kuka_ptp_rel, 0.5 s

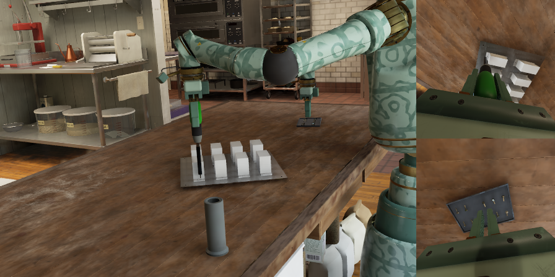R joints 73 56 -86 83 103 -85 -138, 504 -380 37, -1 0 -100, 19 -98 0, 9. L joints 70 56 -50 77 116 -127 -86, 536 447 190, 0 0 -100, 57 -82 0, 34. Torso joints 306. Base. Camera -202 1546 476, 52 -82 -25, -85 -52 -7

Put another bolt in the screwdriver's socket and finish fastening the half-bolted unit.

R: PTP_REL {A1 0.01, A2 0.04, A3 -0.01, A4 0.08, A5 -0.02, A6 0.00, A7 0.05}
R: GRIP(9.6)
L: PTP_REL {A1 0.53, A2 -1.37, A3 0.04, A4 -2.02, A5 -0.90, A6 -0.01, A7 -0.84}
L: GRIP(0.9)
